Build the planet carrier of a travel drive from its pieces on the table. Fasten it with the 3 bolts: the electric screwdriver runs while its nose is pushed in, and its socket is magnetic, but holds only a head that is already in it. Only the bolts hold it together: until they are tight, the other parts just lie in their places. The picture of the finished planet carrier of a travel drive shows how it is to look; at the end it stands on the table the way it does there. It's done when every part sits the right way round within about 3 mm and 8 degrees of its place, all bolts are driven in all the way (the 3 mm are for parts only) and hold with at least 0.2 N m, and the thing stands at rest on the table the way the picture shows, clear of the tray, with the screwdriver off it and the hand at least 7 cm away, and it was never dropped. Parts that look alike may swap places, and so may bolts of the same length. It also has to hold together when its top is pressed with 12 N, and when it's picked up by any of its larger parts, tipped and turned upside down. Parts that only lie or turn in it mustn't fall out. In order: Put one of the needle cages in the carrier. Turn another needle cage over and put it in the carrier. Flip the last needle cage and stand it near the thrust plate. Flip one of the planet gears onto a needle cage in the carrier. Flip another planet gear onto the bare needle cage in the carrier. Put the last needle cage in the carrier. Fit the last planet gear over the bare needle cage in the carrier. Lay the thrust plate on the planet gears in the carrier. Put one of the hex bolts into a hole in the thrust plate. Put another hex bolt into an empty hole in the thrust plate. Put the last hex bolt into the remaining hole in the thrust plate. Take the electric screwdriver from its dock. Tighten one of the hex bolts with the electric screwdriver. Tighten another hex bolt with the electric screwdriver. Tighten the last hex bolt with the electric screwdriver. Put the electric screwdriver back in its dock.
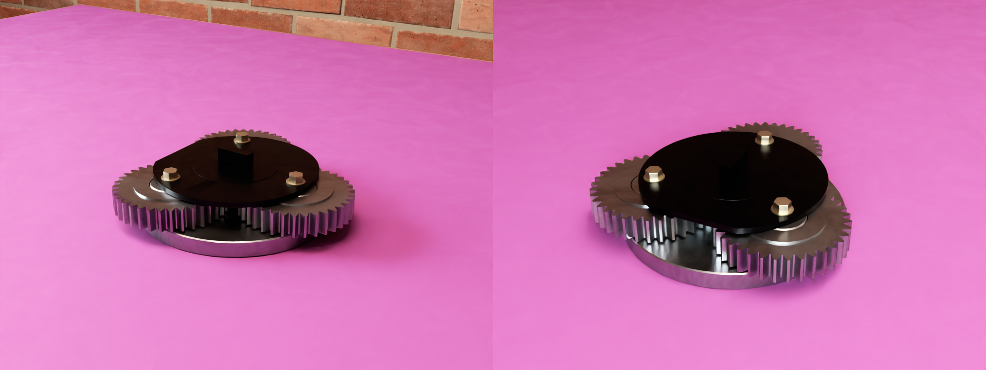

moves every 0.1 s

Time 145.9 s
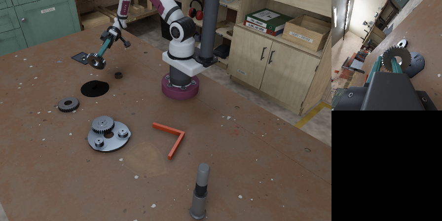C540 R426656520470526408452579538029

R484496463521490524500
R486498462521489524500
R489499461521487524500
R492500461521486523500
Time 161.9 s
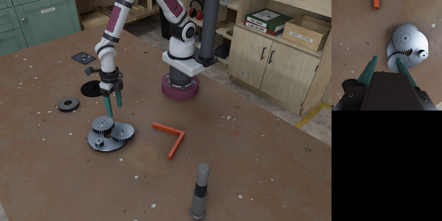C540 R453675455501600499451500413054

R483501531501546500500
R484501531501546500500
R486501531501545500500
R488501531501545500500
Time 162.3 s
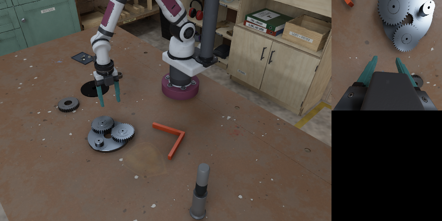C540 R447676467501600499408500460054

R490501532502546500500
R490502533502546500500
R491502534501545500500
R492502534501545500500
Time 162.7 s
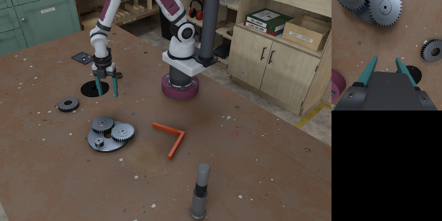C540 R443676481501600499403501524054

R493501533501546500500
R495501531502546500500
R496501532502546500500
R497502533501545500500
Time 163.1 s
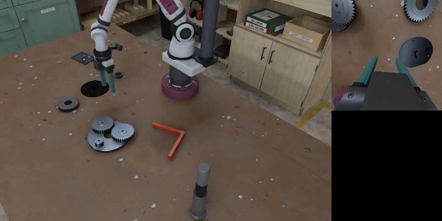C540 R440677494501600499438501578054

R498502534501545500500
R500502535501546500500
R500501535501546500500
R500501534501545500500
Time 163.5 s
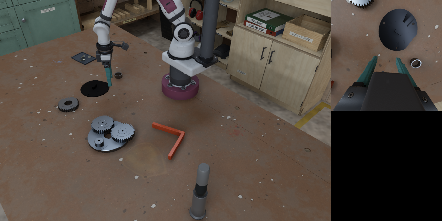C540 R440677508500600498498502600054

R500501534501545500500
R502502535501546500500
R503502535501546499500
R505502533501545499500
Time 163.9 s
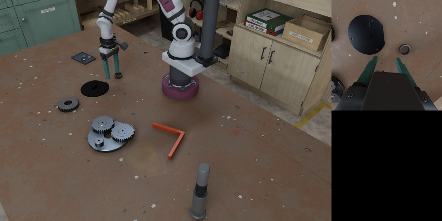C540 R441678521500600498552501585054

R506502531502545500500
R506502530502544500500
R505503528501540500500
R504505522501532500500
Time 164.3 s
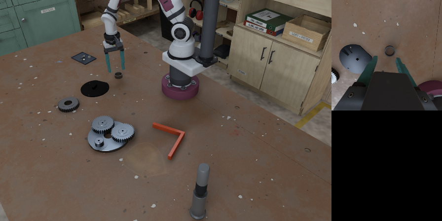C540 R444679534499600499594501534054

R503506516501522500500
R502505508501512499500
R501504503
R500502501500501500500
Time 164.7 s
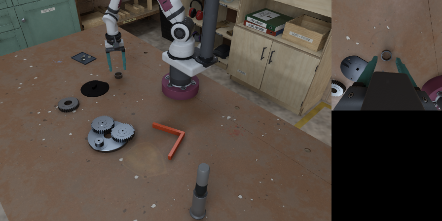C540 R445681537500600500598500519054

hold
hold
hold
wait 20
R499503499
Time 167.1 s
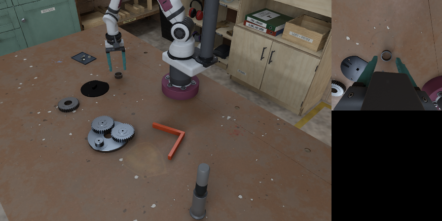C540 R445681538500600500598500519054

R499507499
R500512500
R501514500
R500515500
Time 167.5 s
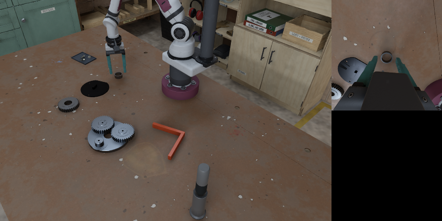C540 R444685537500600500598500519054

R500513500
R500509500
R500505500
hold
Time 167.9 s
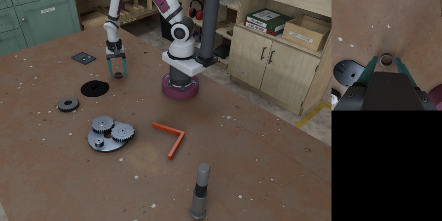C540 R445690537500600500598500519054

R500501500
R500500500501500500460
R500500500501500500460
R500500500500500500460
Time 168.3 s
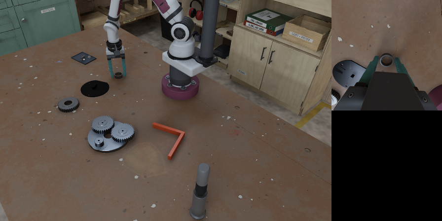C540 R445690537500600500598500519041

R500500500500500500460
hold
hold
hold
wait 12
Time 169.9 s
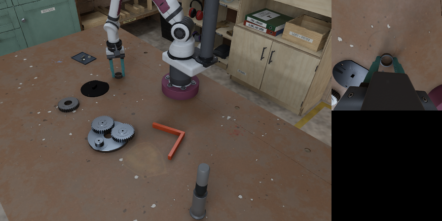C540 R445690537500600500598500519037

R500497500
R500494499500499500500
R499489494500496500500
R497485487499491500500
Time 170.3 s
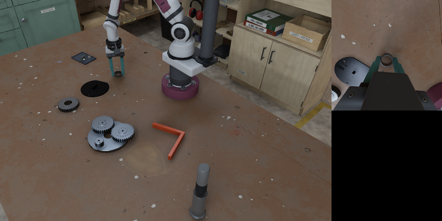C540 R444688536500600501598500521037

R494485474499483500500
R493489461499476500500
R491493451500471500500
R490495446499467500500
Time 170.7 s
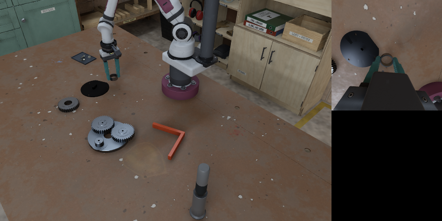C540 R441682519500600502584499555037

R491496444498466500500
R493497444498466499500
R495498445498467499500
R496499445498467500500
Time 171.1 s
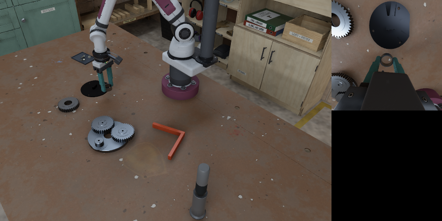C540 R438681500500600501554499584037

R497498444498467500500
R498497443499467500500
R499495444499468500500
R500494445498468500500
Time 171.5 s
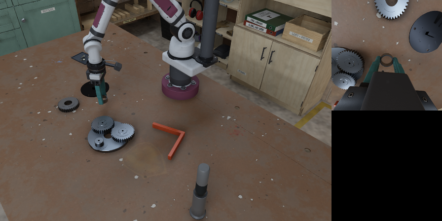C540 R436679474500600501505499600037

R501496444498468499500
R503498442498468499500
R504498443499468500500
R505497444499468500500
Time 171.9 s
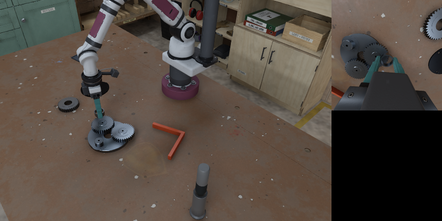C540 R437678451500600501460499592037

R506498445498469499500
R507499446498469499500
R507500450498471500500
R507501456499475500500
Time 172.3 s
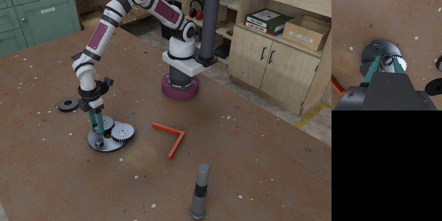C540 R440678429500600501426500568037

R505502467499482500500
R503504479499488500500
R501505490499494500500
R500504497
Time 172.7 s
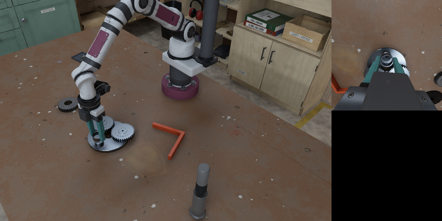C540 R441679422500600500417500556037

R499502500
hold
R500500500
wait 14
R500502500
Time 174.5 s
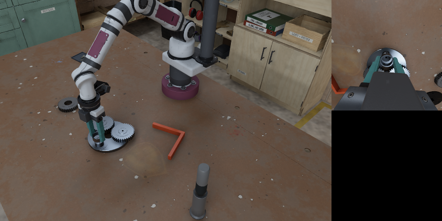C540 R441680422500600500417500556037

R500503499
R500504499
R501505499
R501506499
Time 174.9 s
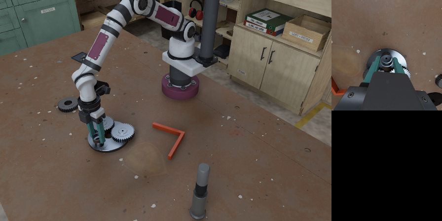C540 R441681421500600500417500556037

R501506500
R500505500
R500505500
R500506500
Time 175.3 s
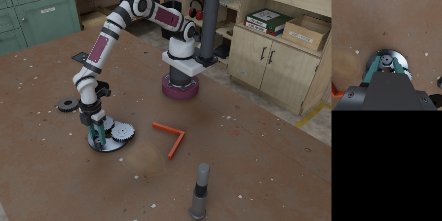C540 R442684421500600500417500556037

R500506500
R499506500
R499506500
R500506500
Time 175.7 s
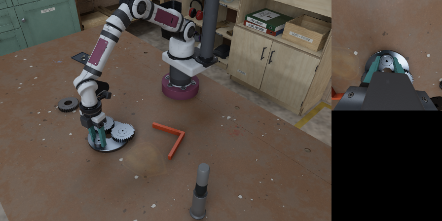C540 R442686421501600500417500556037

R500504499
hold
hold
R500503500
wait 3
R500503500500500500514
R500503500500500500510
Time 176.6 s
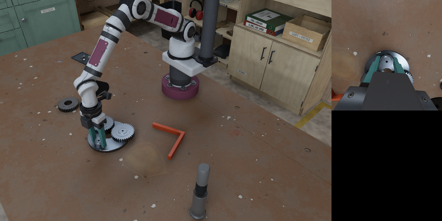C540 R442687421501600500417500556037

hold
hold
hold
R500497500
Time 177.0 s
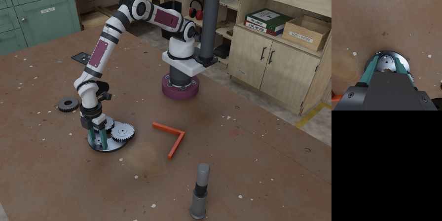C540 R442687421501600500417500556047

R500493500
R500488500
R500483500
R500481500
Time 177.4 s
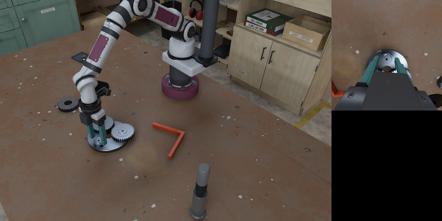C540 R441683421500600500417500556047

R500483501
R500489501
hold
hold
